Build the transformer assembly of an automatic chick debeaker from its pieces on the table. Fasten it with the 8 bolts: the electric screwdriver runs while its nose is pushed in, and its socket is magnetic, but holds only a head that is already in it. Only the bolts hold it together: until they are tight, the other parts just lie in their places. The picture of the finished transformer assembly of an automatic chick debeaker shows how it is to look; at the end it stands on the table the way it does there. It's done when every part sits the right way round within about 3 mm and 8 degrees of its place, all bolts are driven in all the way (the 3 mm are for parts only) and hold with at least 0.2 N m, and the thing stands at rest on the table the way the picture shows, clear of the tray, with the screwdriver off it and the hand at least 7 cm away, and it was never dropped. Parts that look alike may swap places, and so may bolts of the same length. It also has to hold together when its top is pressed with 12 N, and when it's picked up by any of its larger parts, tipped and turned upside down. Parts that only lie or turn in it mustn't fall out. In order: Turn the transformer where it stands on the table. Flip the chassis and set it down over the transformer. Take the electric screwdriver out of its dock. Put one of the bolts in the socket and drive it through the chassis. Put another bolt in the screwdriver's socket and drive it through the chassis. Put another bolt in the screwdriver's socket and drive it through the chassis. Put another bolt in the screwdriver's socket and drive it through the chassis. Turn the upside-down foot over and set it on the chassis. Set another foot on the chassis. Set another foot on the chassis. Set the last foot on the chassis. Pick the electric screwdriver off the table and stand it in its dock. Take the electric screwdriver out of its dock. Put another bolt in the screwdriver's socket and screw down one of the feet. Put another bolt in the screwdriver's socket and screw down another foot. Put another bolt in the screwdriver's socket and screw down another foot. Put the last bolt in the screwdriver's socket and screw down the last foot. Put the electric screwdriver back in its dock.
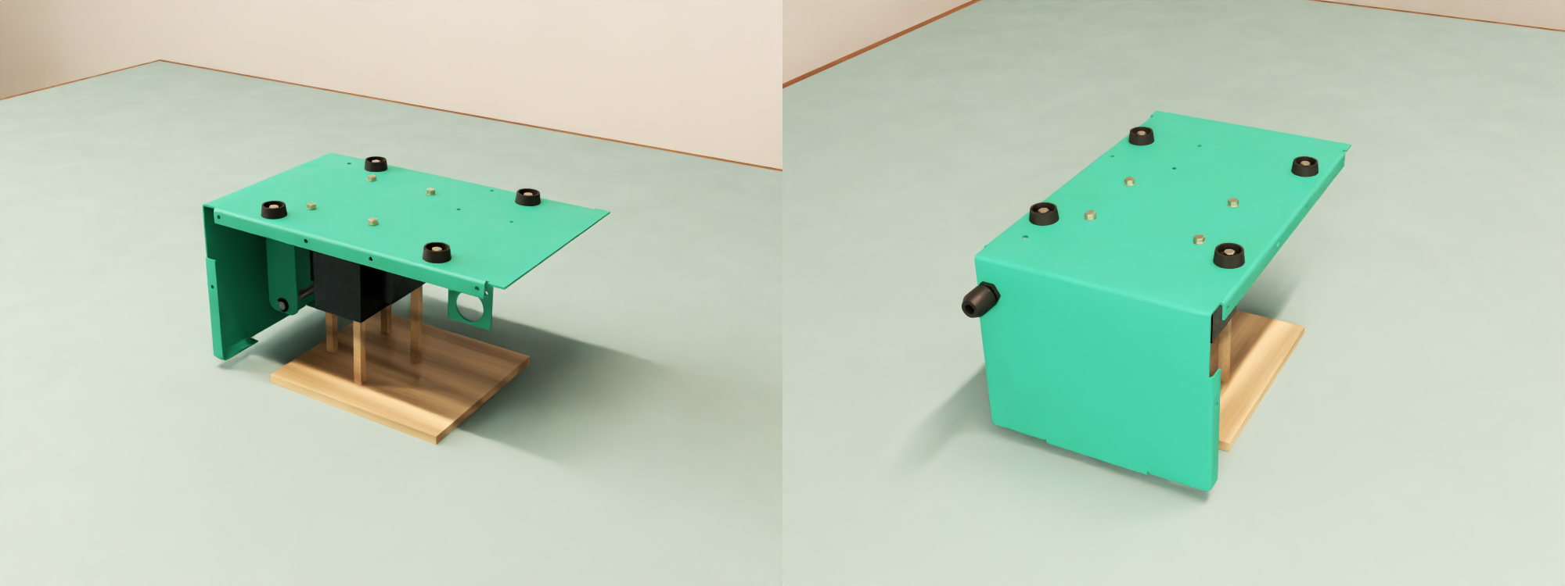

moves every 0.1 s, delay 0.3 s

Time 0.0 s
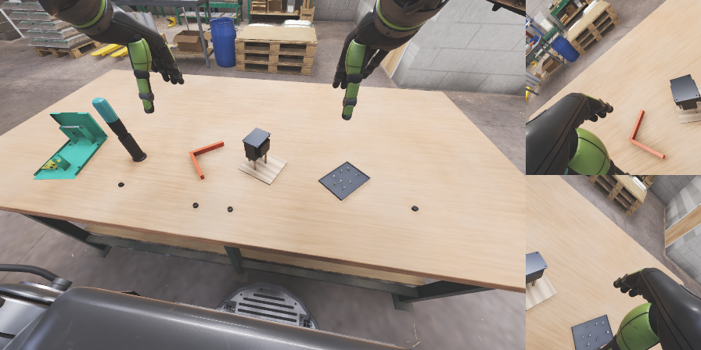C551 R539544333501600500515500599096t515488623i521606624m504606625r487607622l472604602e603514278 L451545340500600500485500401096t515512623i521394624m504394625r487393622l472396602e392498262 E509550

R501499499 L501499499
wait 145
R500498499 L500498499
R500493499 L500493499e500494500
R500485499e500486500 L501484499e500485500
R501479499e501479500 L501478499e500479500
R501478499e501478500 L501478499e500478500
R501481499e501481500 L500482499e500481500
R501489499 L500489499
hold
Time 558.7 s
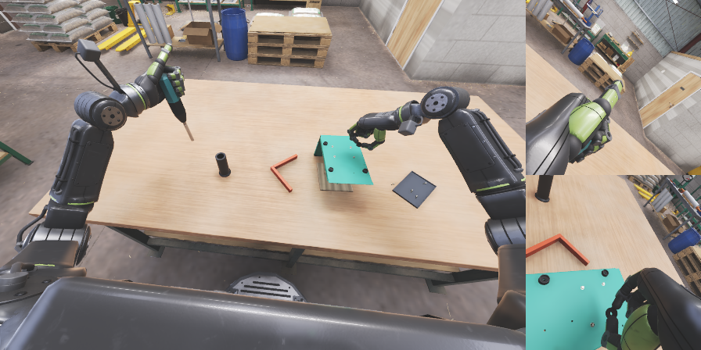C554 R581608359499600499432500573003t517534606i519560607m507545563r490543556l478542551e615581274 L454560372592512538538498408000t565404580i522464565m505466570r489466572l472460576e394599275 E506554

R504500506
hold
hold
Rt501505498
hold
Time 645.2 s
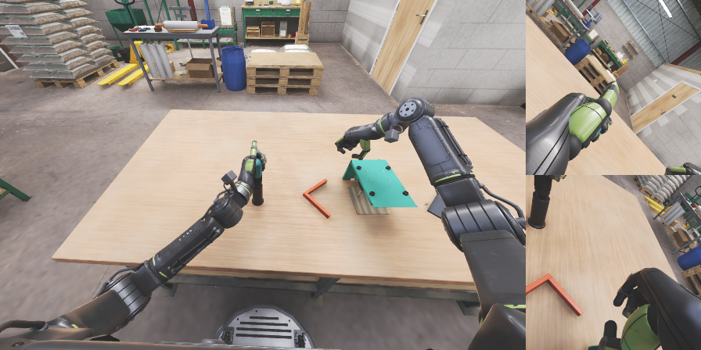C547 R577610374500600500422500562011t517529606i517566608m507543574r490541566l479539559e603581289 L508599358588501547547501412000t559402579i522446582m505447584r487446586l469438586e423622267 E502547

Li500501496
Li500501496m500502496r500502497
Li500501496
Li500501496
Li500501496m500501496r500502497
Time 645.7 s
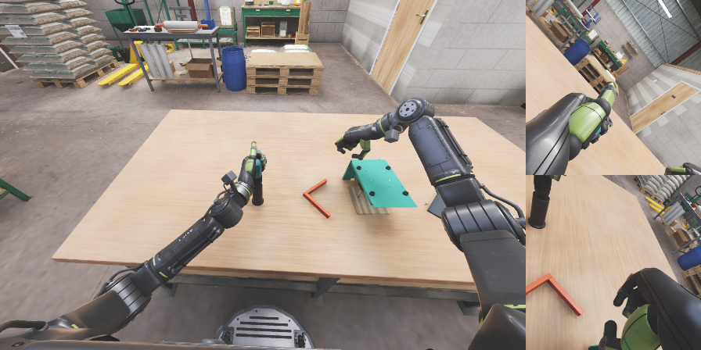C547 R577610374500600500422500562011t517529606i517566608m507543574r490541566l479539559e603581289 L509599358589500547547502411000t555400578i522448581m505449583r488449584l470439586e423623267 E502547

hold
Li500501496m500501496
Li500501496r500502497
Lm500501496l500502499
Li500501496
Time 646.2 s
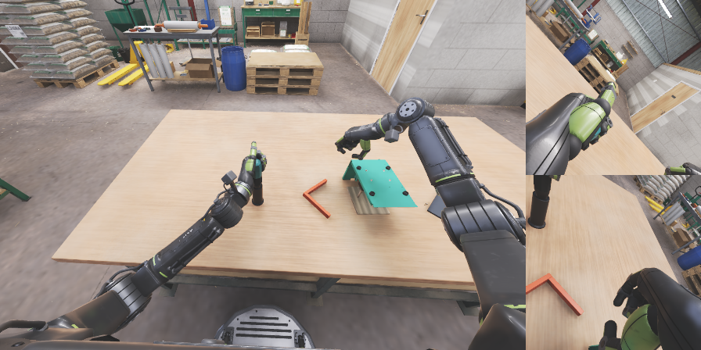C547 R577610374500600500422500562011t517529606i517566608m507543574r490541566l479539559e603581289 L509599358589500547547501411000t555400578i522450580m505451582r488450583l470439585e423623267 E502547

Li500501496m500501496r500502497
hold
Li500501496m500501495l500502499
Lr500501496
L500499498
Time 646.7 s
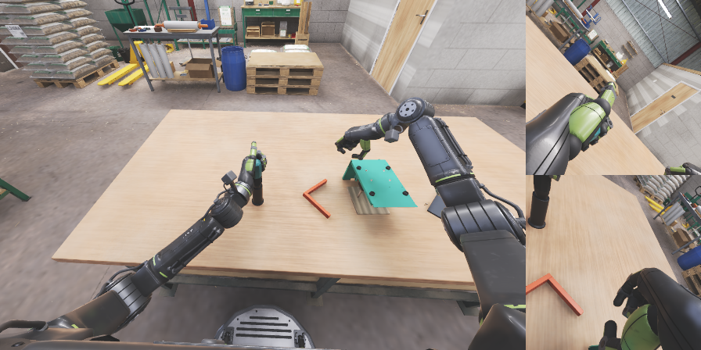C547 R577610374500600500422500562011t517529606i517566608m507543574r490541566l479539559e603581289 L509599358589500547546502411000t555400578i522451580m505452582r488452583l469440585e423623267 E502547

L500498500498499500500i500501496m500501495r500501496
L501497502496499501500
L502496503495499501500r500501497
L502493504495500502500i500501496m500501495r500501497
L502491506495500502500i500501495r500501497e496487520
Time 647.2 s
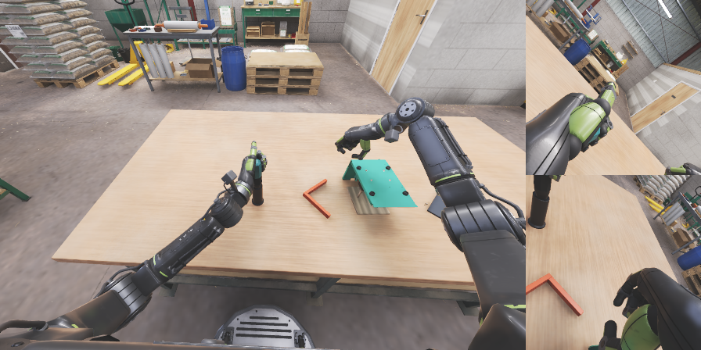C547 R577610374500600500422500562011t517529606i517566608m507543574r490541566l479539559e603581289 L509599358588501547547501412000t555400578i522452579m505453581r488453582l469441585e423622267 E502547

L502488506496499502500r500501496l501501499
L501486505497499502500m500500495r500501496l501501499
L500480502498500502500r500501496
L499475501i500500495m500500495r500501496l500502499
L499468500499500501500e497485519
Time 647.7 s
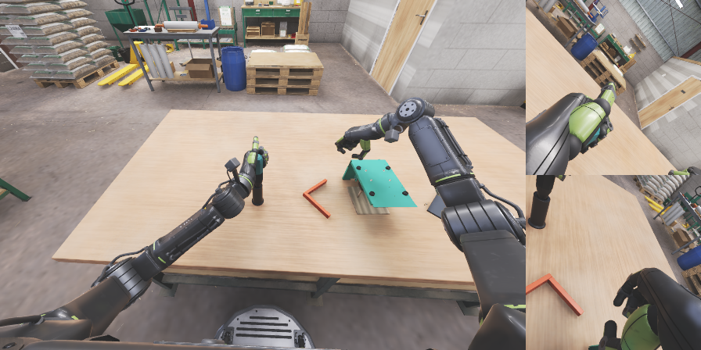C547 R577610374500600500422500562011t517529606i517566608m507543574r490541566l479539559e603581290 L510597362588507547547496412000t555400578i522454578m505455580r488455581l470442584e422618275 E502547

L499464499i500500495m500500495r500501496
L498460497m500500494l500501499e498482521
L497458495500501500500i500500495r500501496l500501499
L494459491501504500500m500500494e490480516
L491464487502507499500r500501496l500501499
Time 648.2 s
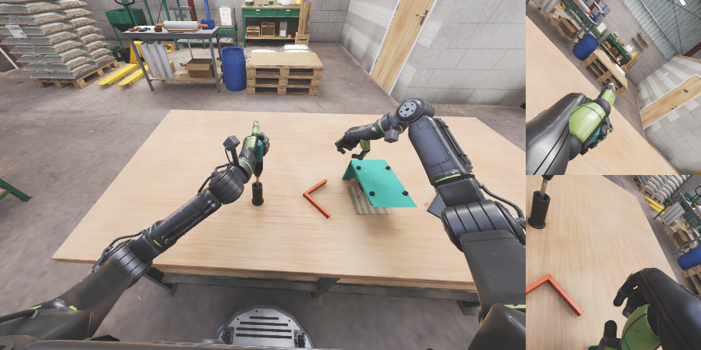C547 R577610374500600500422500562011t517529606i517566608m507543574r490541566l479539559e603581289 L510583363588509547547494412000t555400578i522455577m505457579r488457580l470444583e421612283 E502547

L487468481503509499500i501500495e474482503
L485471476503511498500m500500494r500501496l500501499
L484476476503511498500l500501499e467483494
L486481479503510498500i500500495r500500495
L490487485503508498500m500499494r500500495l500501499
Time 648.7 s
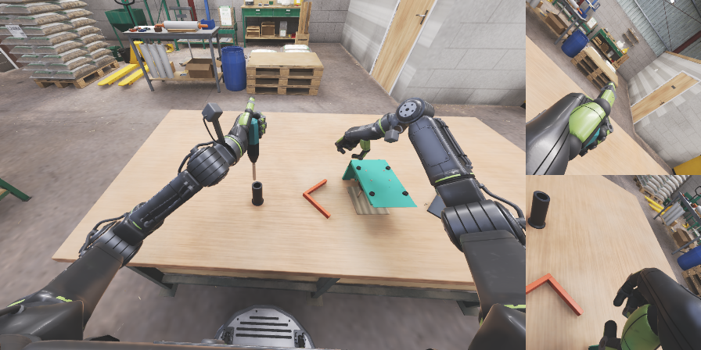C547 R577610374500600500422500562011t517529606i517566608m507543574r490541566l479539559e602581289 L507564357592506539539496408000t555400578i522456577m505458578r489458579l470445583e415602289 E502547

L494491490502505499500i500500495
L497495494m500499494r500500495
L499497497500501501500i500500495l501501499
Li500499494m500499494r500500495
Li500499494
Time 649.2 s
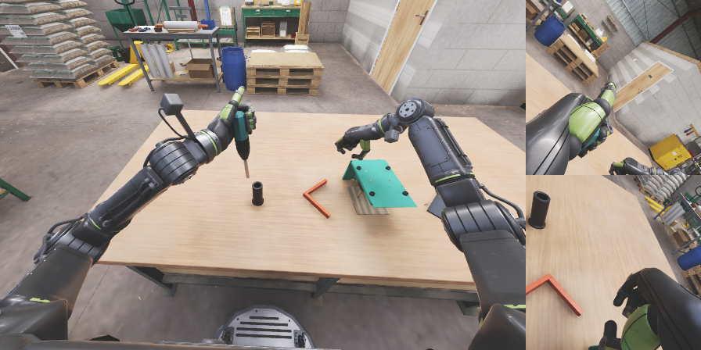C547 R577610374500600500422500562011t517529606i517566608m507543574r490541566l479539559e603581290 L501555347597500524524500403000t555400578i522458576m505459577r489460578l470446582e403597286 E502547

Li500499494m500499494r500500495l500501499
hold
Li500499494m500499493r500500495l500501499
Ll500501499 B500496500
Li500499494r500500495 B500489500
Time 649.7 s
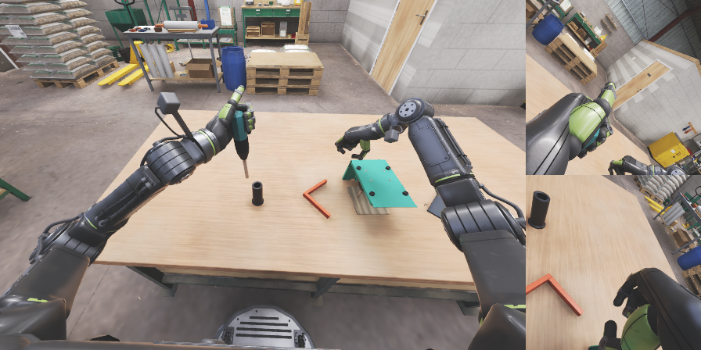C547 R577610374500600500422500562011t517529606i517566608m507543574r490541566l479539559e603581290 L501554346597500523523500403000t555400578i522459575m505460577r489461577l471447581e402596286 E502547

Ll500501499 B500481500
Li500499494r500500495 B500474500
Ll500501499 B500467500
Lm500499493 B500461500
Lr500500495 B499456500
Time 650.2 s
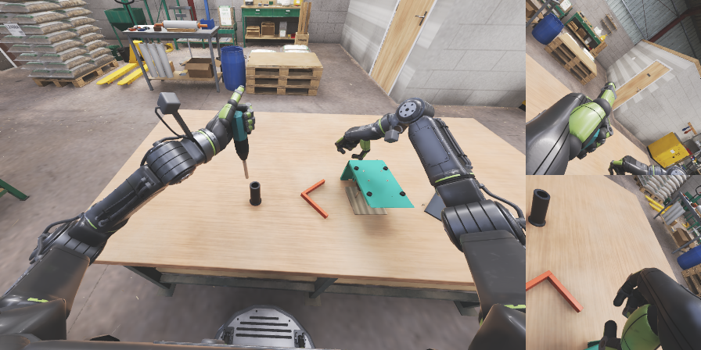C547 R578609374500600500422500562011t517529606i517566608m507543574r490541566l479539559e604581289 L501554347597500523523500403000t555400578i522460574m505461576r489462576l471448581e403596286 E502547

Li500499494l500501499 B499451499
B500446499
Lr500500495 B500443500
Lm500498493l500501499 B500439500
B500436499
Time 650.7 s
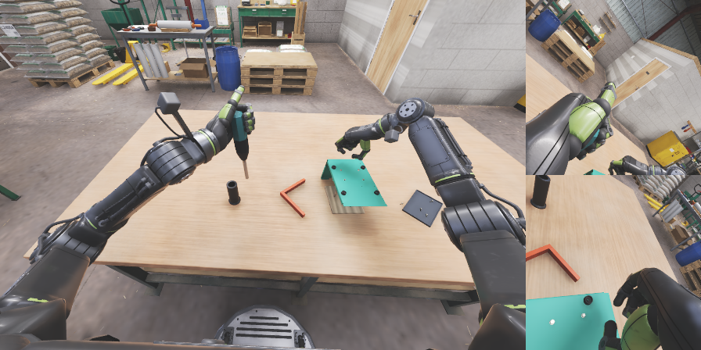C547 R577610374500600500422500562011t517529606i517566608m507543574r490541566l479539559e603581289 L501554346597500523523500403000t555400578i522460574m505462575r489463575l471448580e402596286 E502547

Li500499494r500500495 B500435499
B499435500
Ll500501499 B499435500
Lr500499494 B500437500
B500439499
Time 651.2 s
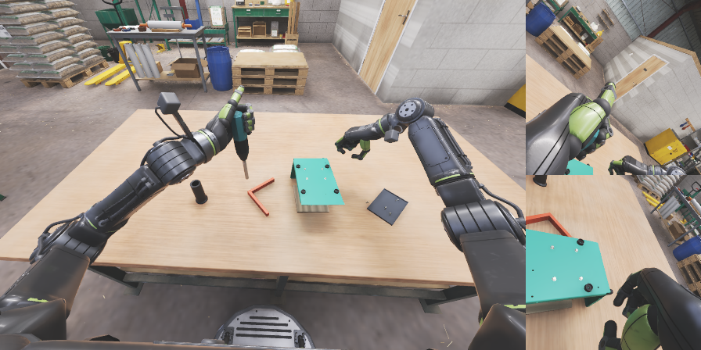C547 R577610374500600500422500562011t517529606i517566608m507543574r490541566l479539559e603581289 L501554347597500523523500403000t555400578i522461573m505463575r489463575l470449580e402596286 E502547

Li500499494 B499441499
Ll501501499 B499445500
Lm500498493 B500450500
Li500498494 B500454500
Lr500499494l500501498 B500460500
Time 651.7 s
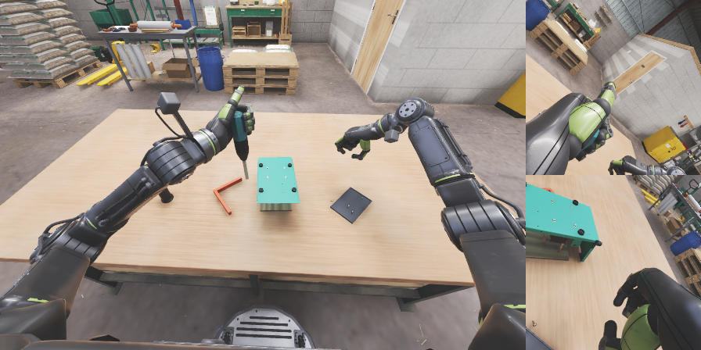C547 R577610374500600500422500562011t517529606i517566608m507543574r490541566l479539559e602581289 L501554347597500523523500403000t555400578i522462573m505463574r489464574l470450580e401596285 E502547

B500466500
B500473500
Lt502501501m500498493 B500480500
Lt504502501 B500487500
Lt507503502 B500494500
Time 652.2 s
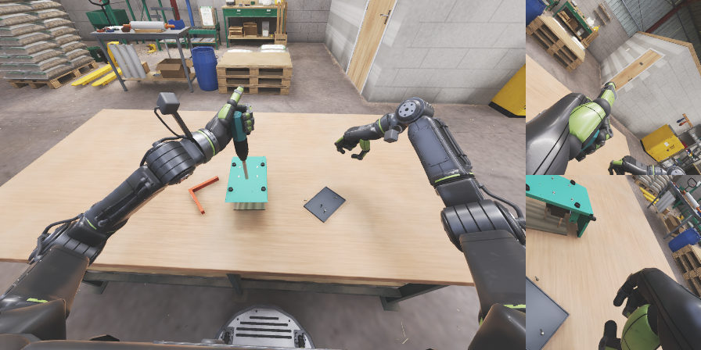C547 R577610374500600500422500562011t517529606i517566608m507543574r490541566l479539559e602581290 L501554347597500523523500403000t555400578i522462573m505464574r489464574l471450579e401596285 E502547

Lt508504501r500499494
hold
Li500498494
Lm501498493
hold
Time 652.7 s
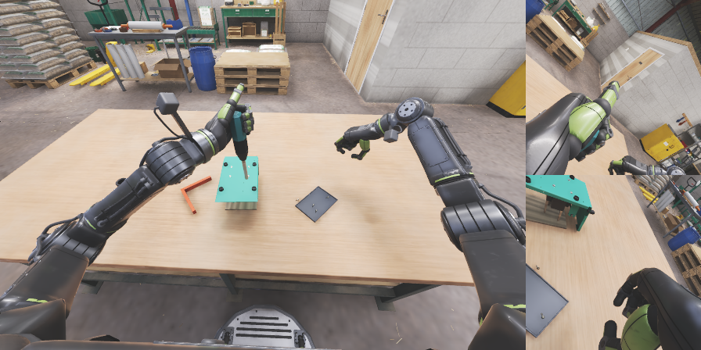C547 R577610374500600500422500562011t517529606i517566608m507543574r490541566l479539559e602581290 L501554347597500523523500403000t561403579i522462572m505464574r489465574l471451579e401596285 E502547

Lt497498500
Li500498494m500498493l500501499
hold
hold
Lt503501500i500498494m500497492r500499494l500501498
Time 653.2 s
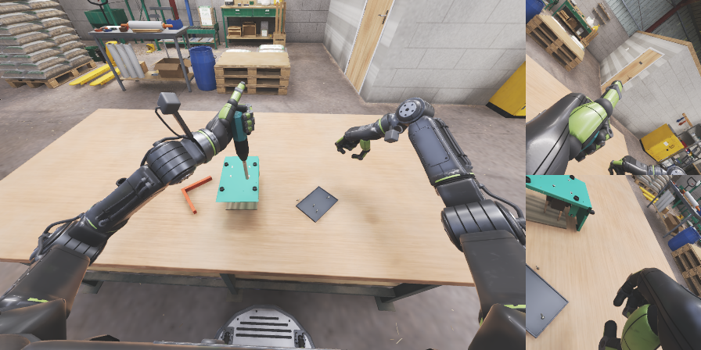C547 R577610374500600500422500562011t517529606i517566608m507543574r490541566l479539559e603581290 L501554347597500523523500403000t564404579i522462572m505464573r489465574l471451579e402596286 E502547

hold
hold
Li500498494
hold
hold
Lr500499494
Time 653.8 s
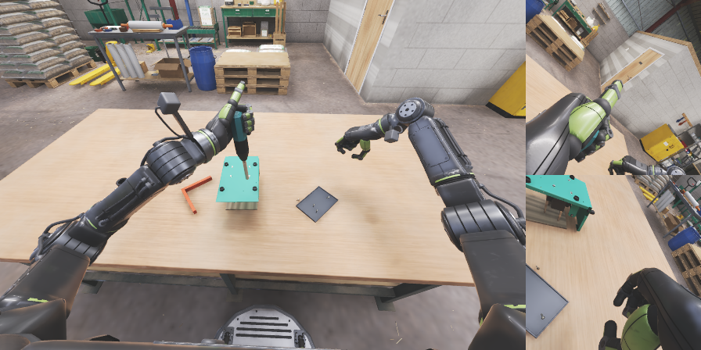C547 R577610374500600500422500562011t517529606i517566608m507543574r490541566l479539559e603581290 L501554346597500523523500403000t565404579i522463572m505465573r489465573l471451579e402596286 E502547

hold
hold
Lm500497493
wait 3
B500501500
B500503500
B500504500
B500506500
B500508500
B500510500
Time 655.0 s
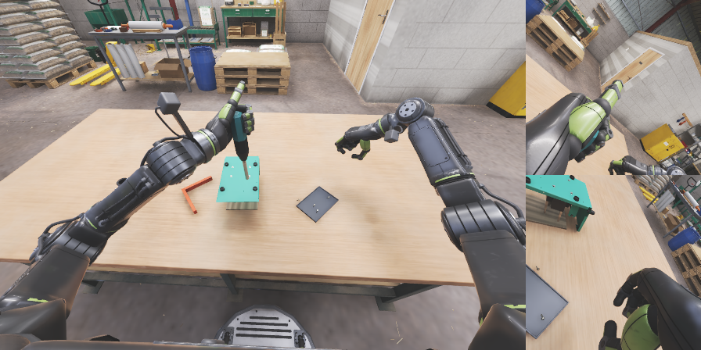C547 R577610374500600500422500562011t517529606i517566608m507543574r490541566l479539559e602581290 L501554346597500523523500403000t565404579i522463572m505465573r489466573l471452579e402596286 E502547

L499498499 B500511500
B500513500
B500515500
B500517500
L498498498 B500518500
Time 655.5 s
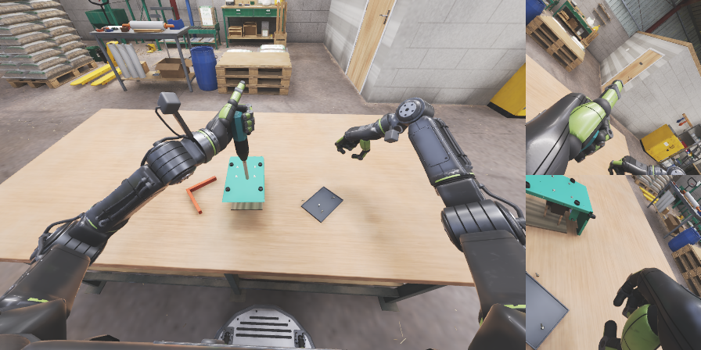C547 R577610374500600500422500562011t517529606i517566608m507543574r490541566l479539559e603581290 L501554347597500523523500403000t565404579i522463572m505465573r489466573l471452579e402596286 E502547

R500498498 L499498498 B500520500
B500522500
R499499499 B500523500
B500494500
hold
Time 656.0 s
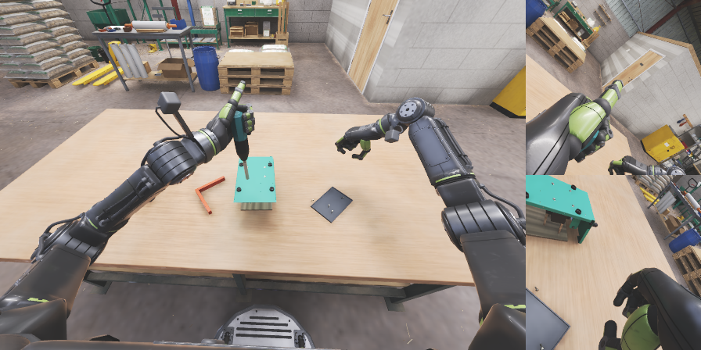C547 R577610374500600500422500562011t517529606i517566608m507543574r490541566l479539559e604581289 L501554346597500523523500403000t565404579i522463572m505465573r489466573l471452579e403596286 E502547

hold
Li500498493
hold
hold
L495499499
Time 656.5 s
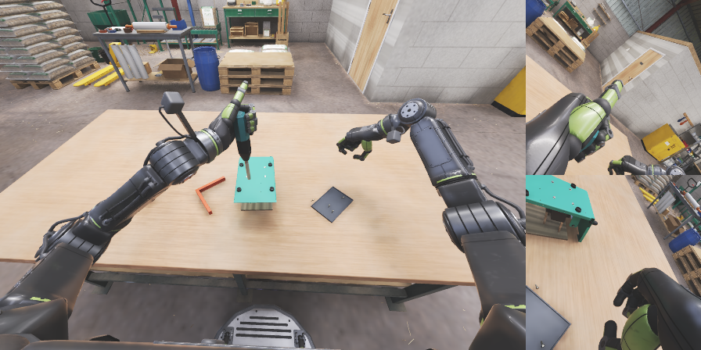C547 R577611374499600500422499563011t517529606i517566608m507543574r490541566l479539559e600581289 L502554346597501523523500403000t565404579i522463572m505465573r489466573l471452579e400596287 E502547

hold
hold
hold
hold
hold
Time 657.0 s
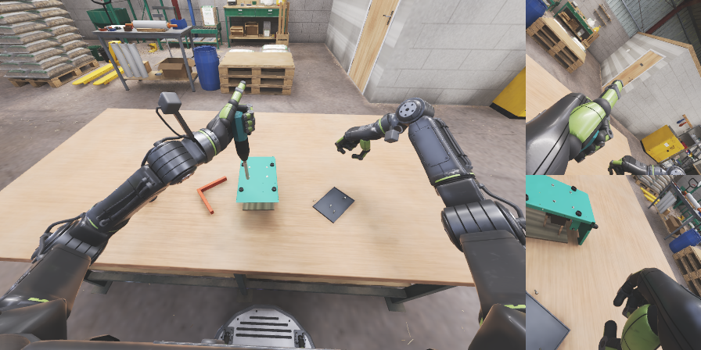C547 R577610374500600500422500562011t517529606i517566608m507543574r490541566l479539559e603581290 L502554346597500523523500403000t565404579i522463571m505465573r489466573l471452579e403596286 E502547

hold
hold
hold
hold
hold
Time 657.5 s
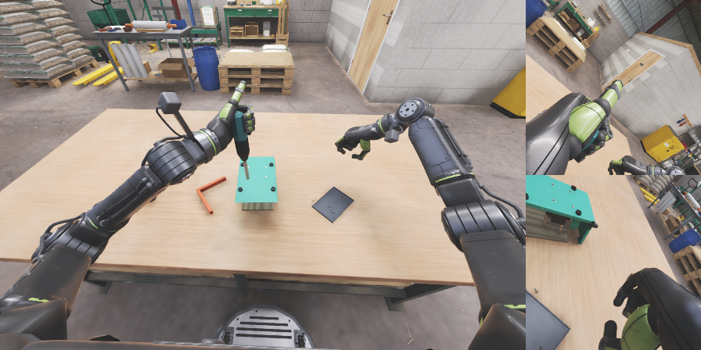C547 R577610374500600500422500562011t517529606i517566608m507543574r490541566l479539559e603581289 L502554346597500523523500403000t565404579i522463571m505465573r489466573l471452579e402596286 E502547

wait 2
B500499500
B501491501
B501477503
B502465505
B502463505
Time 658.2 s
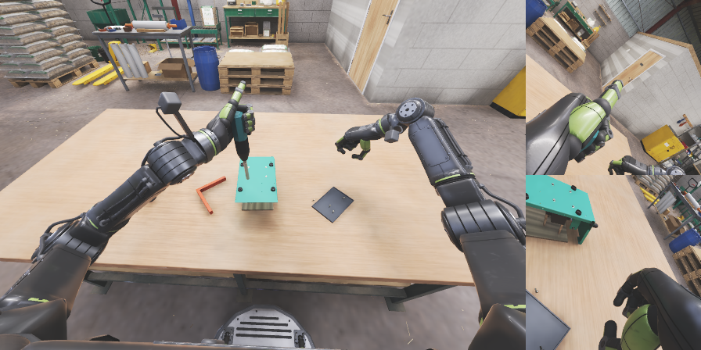C547 R577610374500600500422500562011t517529606i517566608m507543574r490541566l479539559e603581289 L502554346597500523523500403000t565404579i522463571m505465573r489466573l471452579e402596286 E502547

B502470503
B501484502
hold
hold
hold
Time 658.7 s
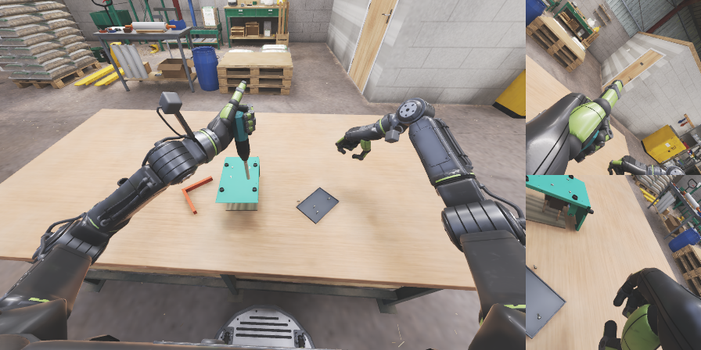C547 R576611374499600500422499563011t517529606i517566608m507543574r490541566l479539559e599581289 L501554346597501523523500403000t565404579i522463571m505465573r489466573l471452579e398596286 E502547

hold
hold
hold
hold
hold
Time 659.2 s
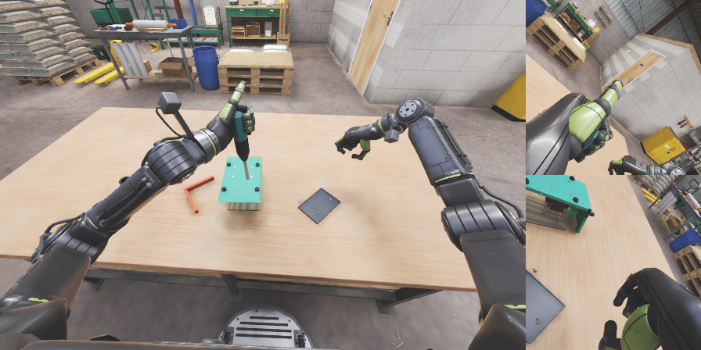C547 R578610374500600500422500562011t517529606i517566608m507543574r490541566l479539559e603581290 L502554346597500523523500403000t565404579i522463571m505465573r489466573l471452579e403596286 E502547

hold
hold
hold
hold
hold
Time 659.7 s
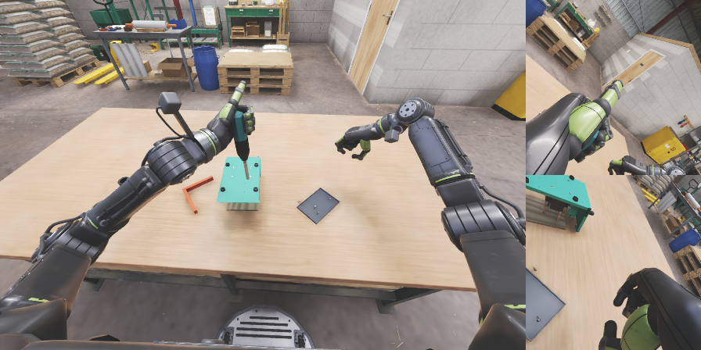C547 R577610374500600500422500562011t517529606i517566608m507543574r490541566l479539559e603581289 L502554346597500523523500403000t565404579i522463571m505465573r489466573l471452579e402596286 E502547

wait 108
R500497499
R499495499i500499500
R499492498500501500500t500503499i500497499m500500499r500500499
R498490497500503500500t500505498i501494497m500500497r500500497l501501498
R498491496500507501500t500506498i501494497
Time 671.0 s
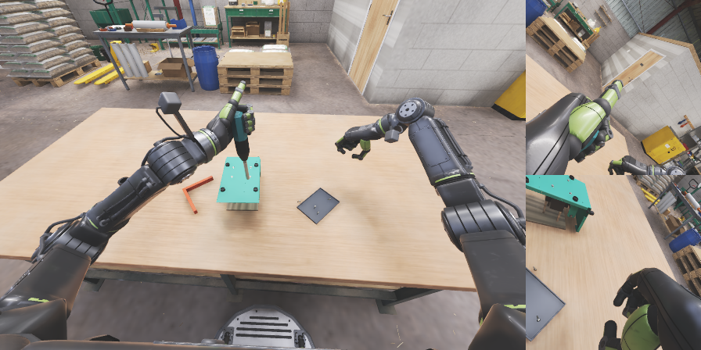C547 R577610374500600500422500562011t517529606i517566608m507543574r490541566l479539559e603581290 L502554346597500523523500403000t565404579i522463571m505465573r489466573l471452579e402596286 E502547

R497494495499510501500t501505498i501495498m500500497r500500497l501501497
R495497494499513502500m500500497r500500497
R494500493499516502500t500497502i499503502m500500499r501500500l500499500
R494503492499517502500i499504503m500500504r500500502l500499503
R493505492499518502500
